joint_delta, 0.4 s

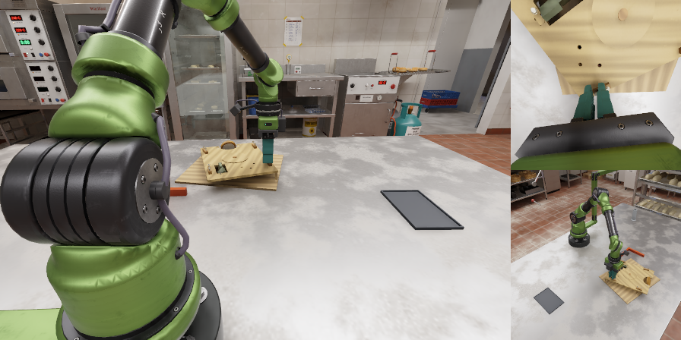R joints 4 41 -26 88 2 65 41, 447 -175 60, 0 0 -100, 100 -7 0, 11. Camera -174 -122 314, 90 -2 -43, -3 -100 -1

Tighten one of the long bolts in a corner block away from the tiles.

R562478590511433478195500
